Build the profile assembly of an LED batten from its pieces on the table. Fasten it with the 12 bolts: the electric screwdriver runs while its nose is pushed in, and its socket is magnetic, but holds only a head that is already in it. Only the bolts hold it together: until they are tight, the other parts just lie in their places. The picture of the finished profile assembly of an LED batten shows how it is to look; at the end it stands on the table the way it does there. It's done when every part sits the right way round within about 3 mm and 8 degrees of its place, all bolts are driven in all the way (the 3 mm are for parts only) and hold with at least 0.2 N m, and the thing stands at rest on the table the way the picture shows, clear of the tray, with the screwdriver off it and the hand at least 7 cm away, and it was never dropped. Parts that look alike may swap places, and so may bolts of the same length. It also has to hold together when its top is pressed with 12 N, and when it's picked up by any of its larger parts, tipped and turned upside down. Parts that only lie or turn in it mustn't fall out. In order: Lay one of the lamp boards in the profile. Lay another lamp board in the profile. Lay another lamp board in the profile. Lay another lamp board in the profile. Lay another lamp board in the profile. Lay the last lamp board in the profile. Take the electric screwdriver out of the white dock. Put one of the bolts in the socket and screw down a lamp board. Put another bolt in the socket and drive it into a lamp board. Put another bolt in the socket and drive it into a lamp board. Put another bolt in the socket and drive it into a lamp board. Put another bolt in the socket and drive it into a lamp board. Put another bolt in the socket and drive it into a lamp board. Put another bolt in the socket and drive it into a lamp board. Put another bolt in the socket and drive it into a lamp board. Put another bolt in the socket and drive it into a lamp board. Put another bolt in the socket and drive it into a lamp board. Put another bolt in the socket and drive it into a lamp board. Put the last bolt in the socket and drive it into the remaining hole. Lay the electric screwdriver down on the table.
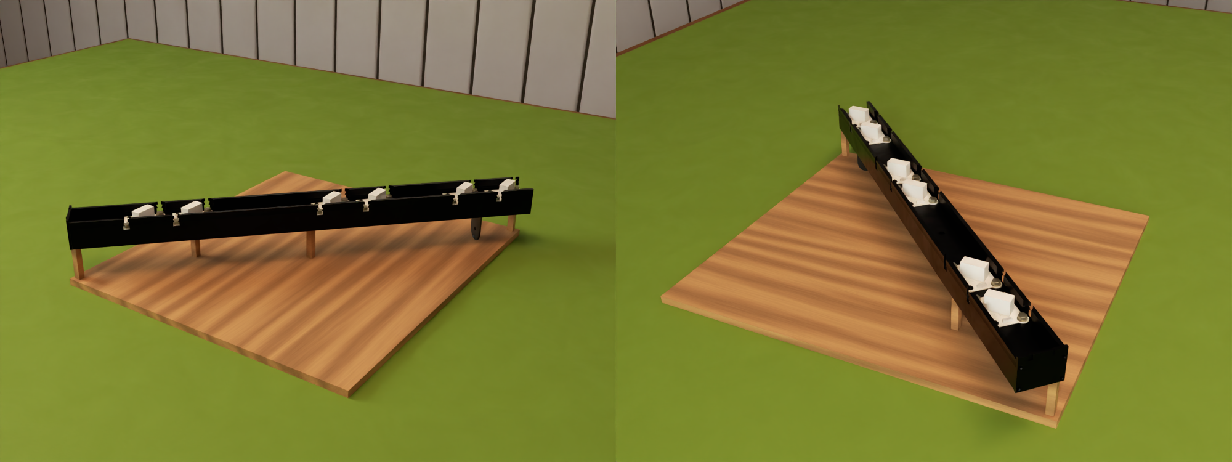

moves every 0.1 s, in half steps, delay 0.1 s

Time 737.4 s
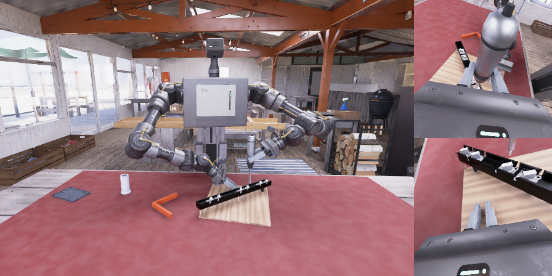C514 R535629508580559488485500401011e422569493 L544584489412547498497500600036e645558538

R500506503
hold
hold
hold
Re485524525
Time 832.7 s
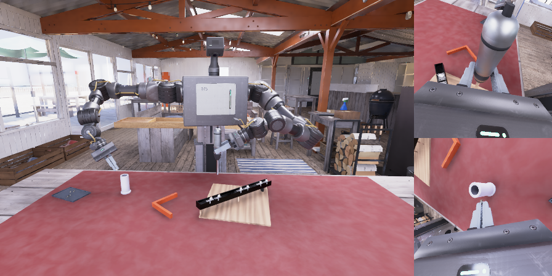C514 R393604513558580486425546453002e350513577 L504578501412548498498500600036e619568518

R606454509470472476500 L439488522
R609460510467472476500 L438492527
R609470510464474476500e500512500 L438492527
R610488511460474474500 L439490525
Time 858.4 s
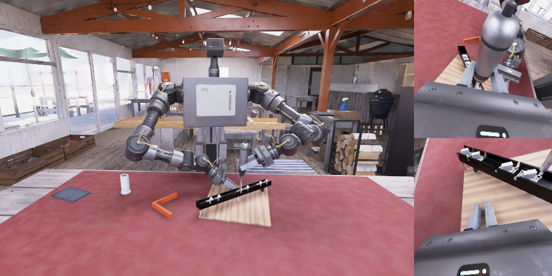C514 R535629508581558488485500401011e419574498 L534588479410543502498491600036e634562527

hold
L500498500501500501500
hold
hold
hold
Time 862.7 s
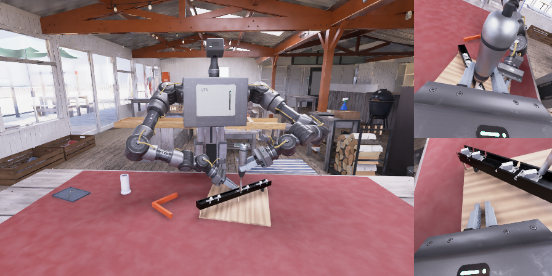C514 R535629508581558488485500401011e419574498 L533590479411545501498494600036e634563527

L500498500497500500500
hold
hold
hold
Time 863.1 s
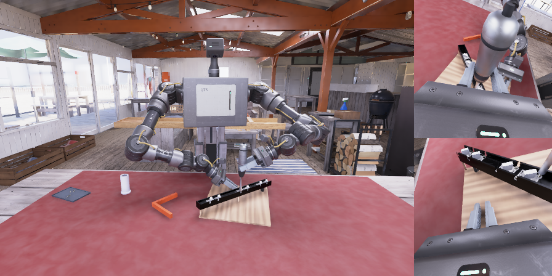C514 R535629508581558488485500401011e419574498 L533590479411545501498494600036e634563527

hold
L500500497
L502500496
L502500496
L502502496
hold
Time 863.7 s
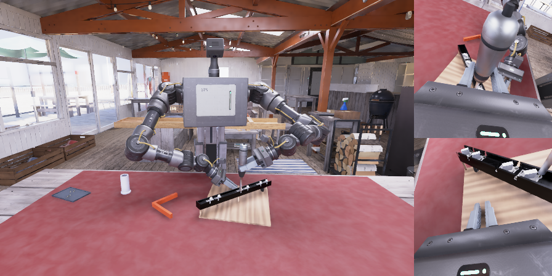C514 R535629508581558488485500401011e419574498 L533590479411545501498493600036e634563527

L500504497
L500502500493498498500
L497500506492498497500
L495500507490500495500
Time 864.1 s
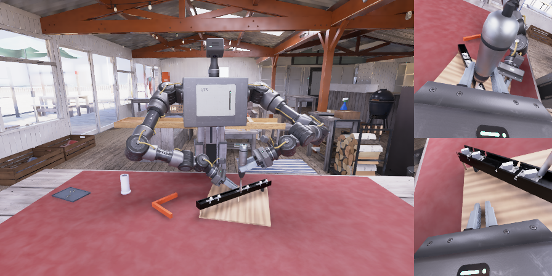C514 R535629508581558488485500401011e419574498 L533591480411545500498495600036e635563528

L494500508490500495500
hold
hold
L500500500
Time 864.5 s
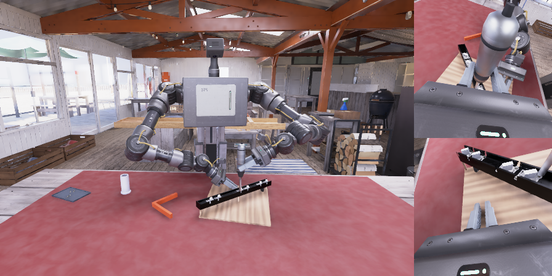C514 R535629508581558488485500401011e419574498 L532591481412548498497500600036e635563528

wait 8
L500502500
L500504500
L501506499
hold
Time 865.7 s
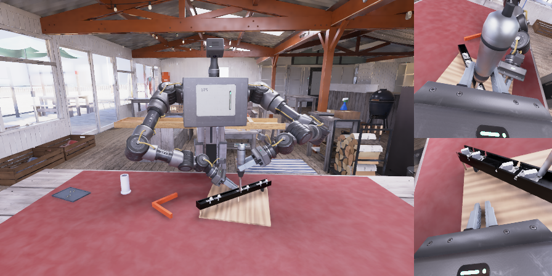C514 R535629508581558488485500401011e419574498 L532591481412547498497500600036e635563529

hold
L500506500
hold
hold
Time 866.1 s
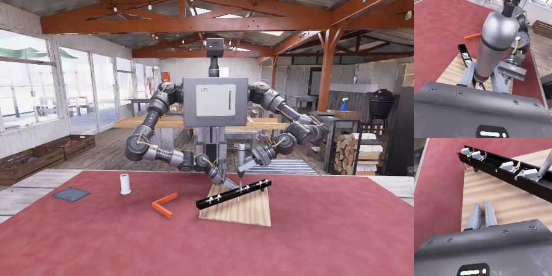C514 R535629508581558488485500401011e419574498 L532591481412547498497500600036e635564529

hold
L500506500
hold
hold
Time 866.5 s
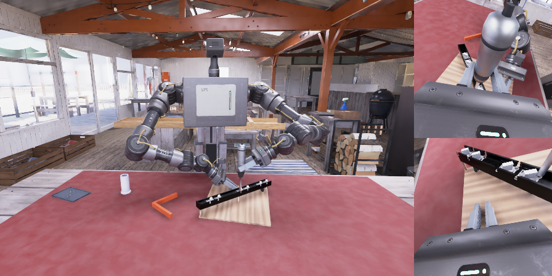C514 R535629508581558488485500401011e419574498 L532591481412547498497500600036e635564529

L500506500
hold
hold
L500506500
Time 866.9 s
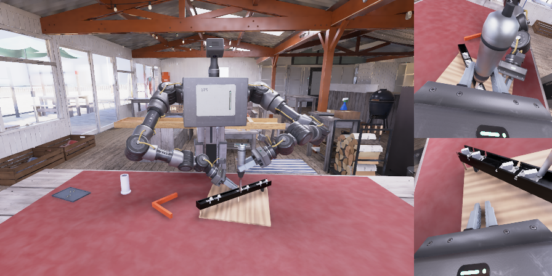C514 R535629508581558488485500401011e419574498 L532591481412547498497500600036e635564529

hold
hold
L500506500
hold
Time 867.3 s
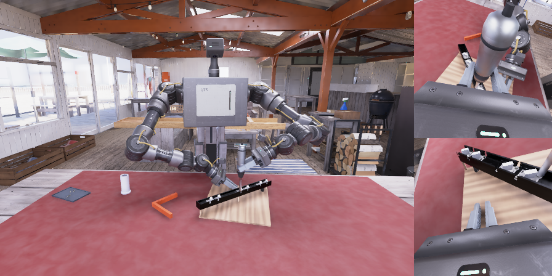C514 R535629508581558488485500401011e419574498 L532592481412547498497500600036e635564529

L500508500
hold
hold
hold
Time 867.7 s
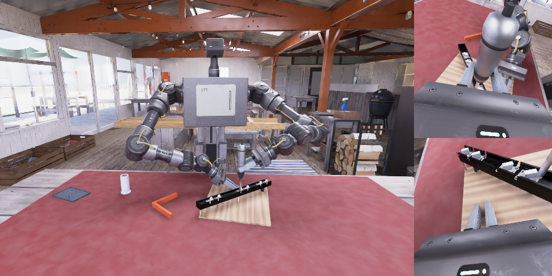C514 R535629508581558488485500401011e419574498 L532592481412547497497500600036e635564529

hold
hold
hold
hold
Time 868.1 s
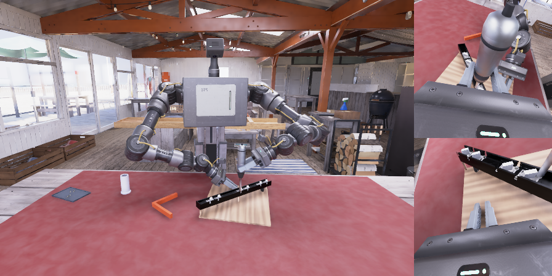C514 R535629508581558488485500401011e419574498 L532592481412547497497500600036e635564529

hold
hold
Le503490494
hold
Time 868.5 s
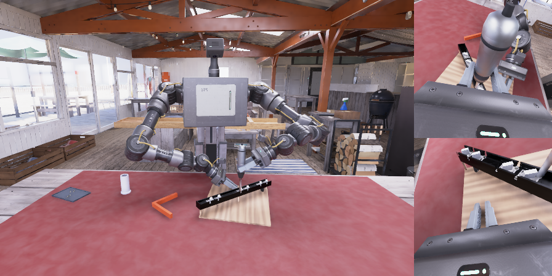C514 R535629508581558488485500401011e419574498 L532592481412547498497500600036e635564529

L500506500
hold
hold
L500506500
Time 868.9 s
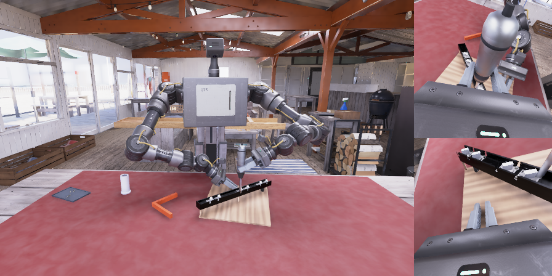C514 R535629508581558488485500401011e419574498 L532592481412547497496500600036e635563529

hold
hold
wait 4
L500502500
L500498500
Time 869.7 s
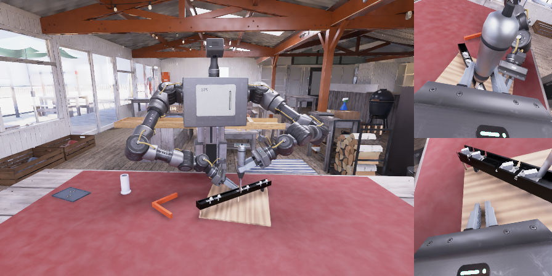C514 R535629508581558488485500401011e419574498 L532592481412547498497500600036e635563529

L500496500
L500496500
L501500499
L501504499
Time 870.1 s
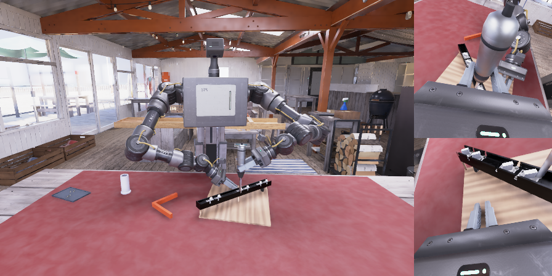C514 R535629508581558488485500401011e419574498 L532592481412547498497500600036e635563529

R500508500 L501506499
L500510500
hold
hold
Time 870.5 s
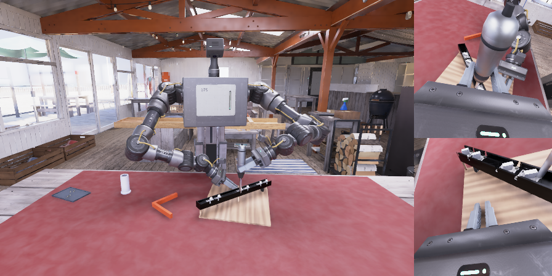C514 R535629508581558488485500401011e419574498 L532592481412547497497500600036e635563529

L500506500
hold
R499506499
hold
L501500499
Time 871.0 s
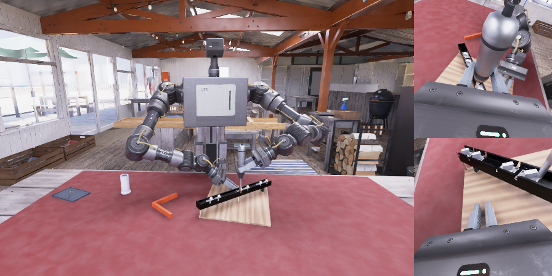C514 R535629508581558488485500401011e419574498 L532592481412547498497500600036e635563529

L501492499
L501484499
L500480500
L501478499
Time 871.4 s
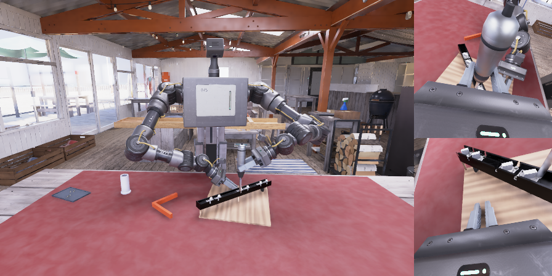C514 R535629508581558488485500401011e419574498 L532590481412547498497500600036e636562528

L500488500
hold
hold
L500498500
hold
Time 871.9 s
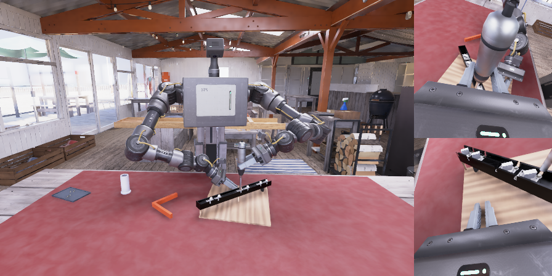C514 R535629508581558488485500401011e419574498 L532589481412547498497500600036e636562528

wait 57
R499502501
R489486502
R477466502501502501500
R459448499507506502500
R441446497518514502500
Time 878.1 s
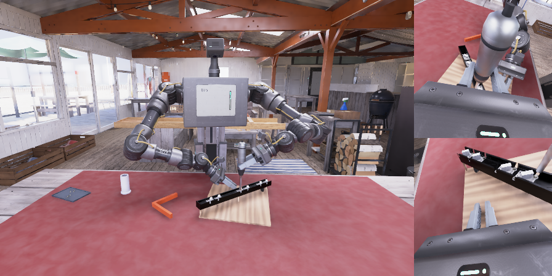C514 R532625508580558488485501401011e414570496 L533589481412547498497500600036e636562528

R424460488534526505500
R412474483548536505500e431438495
R409484480551540505500
R405488478552542507500
